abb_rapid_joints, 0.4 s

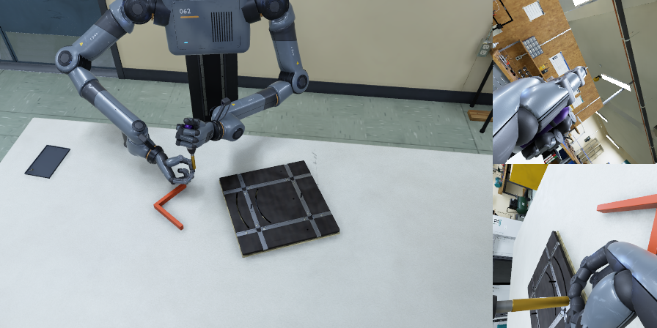R joints 18 61 -52 109 141 -7 29, 491 -62 91, 6 100 6, 82 -2 -57, 0, tips 17 40 107, 24 51 109, 6 44 68, -13 42 60. L joints 9 21 -50 107 24 15 85, 481 -118 277, -5 -96 28, -97 -1 -23, 0, tips 69 -94 79, 25 -46 84, 6 -35 71, -13 -36 71. Torso joints 667. Base. Camera 1411 43 1087, -69 5 -73, 7 100 0
T_ROB_R: MoveAbsJ [17.9,60.7,-51.6,109.2,141.4,-7.4,29.2], vmax, fine, tool0;
T_ROB_R: g_MoveTo 0.0;
T_ROB_R: Set_thumb [17.1,40.0,107.0];
T_ROB_R: Set_index [24.2,50.6,108.8];
T_ROB_R: Set_middle [5.6,44.4,67.8];
T_ROB_R: Set_ring [-13.4,41.5,59.8];
T_ROB_L: MoveAbsJ [9.5,20.9,-50.1,107.1,24.4,15.4,85.1], vmax, fine, tool0;
T_ROB_L: g_MoveTo 0.0;
T_ROB_L: Set_thumb [68.9,-94.1,79.1];
T_ROB_L: Set_index [24.6,-46.2,83.8];
T_ROB_L: Set_middle [5.6,-34.7,71.4];
T_ROB_L: Set_ring [-12.7,-36.5,71.3];
Set_torso [667.0];
Set_base [0.0,0.0,0.0];

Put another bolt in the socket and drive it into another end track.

T_ROB_R: MoveAbsJ [17.4,61.3,-57.2,117.1,140.5,16.4,32.4], vmax, fine, tool0;
T_ROB_R: Set_thumb [18.3,43.8,105.0];
T_ROB_R: Set_index [24.3,48.1,107.0];
T_ROB_R: Set_middle [5.6,44.5,67.8];
T_ROB_R: Set_ring [-13.2,41.5,59.7];
T_ROB_L: MoveAbsJ [9.3,21.0,-50.1,107.3,24.2,15.2,85.0], vmax, fine, tool0;
T_ROB_L: Set_thumb [67.2,-95.3,79.3];
T_ROB_L: Set_index [24.6,-45.6,81.7];
T_ROB_L: Set_middle [5.6,-36.9,67.6];
T_ROB_L: Set_ring [-12.8,-37.8,67.4];
Set_base [0.0,-0.1,0.0];
